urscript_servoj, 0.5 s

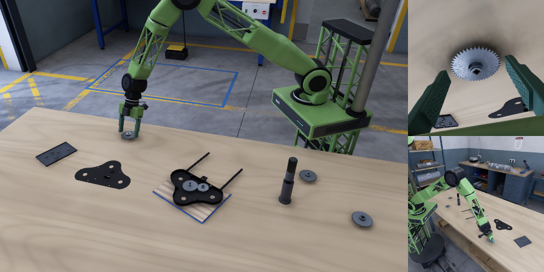R joints 15 53 101 52 23 -105, 920 -161 22, 27 24 -93, -67 74 0, 82. Torso joints 640. Base. Camera 979 1160 923, -26 -77 -59, -95 31 0
servoj([0.2692, 0.9250, 1.7560, 0.9022, 0.3985, -1.8381])
rq_move(54)
set_torso([0.640])
set_base([0.000, 0.000, 0.0000])

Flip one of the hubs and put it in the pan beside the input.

servoj([0.2716, 0.9390, 1.7561, 0.9512, 0.3974, -1.8915])
set_base([0.000, 0.000, 0.0001])
